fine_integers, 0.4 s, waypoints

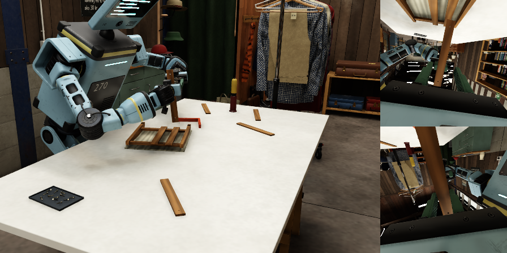R 432 45 1014, -34 94 0, -93 -34 -11, 29. L 395 153 992, 36 -89 -26, 93 34 12, 52. Base. Camera 1220 -1443 1328, -40 87 -29, 91 42 2
43191,4537,101439,-14928,9227,13806,2919,39498,15259,99246,11588,15067,-7366,5181,0,0,0

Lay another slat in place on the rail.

43461,4793,101311,-14937,9249,13839,23,39798,15514,99096,11566,15080,-7395,5181,-424,-200,5
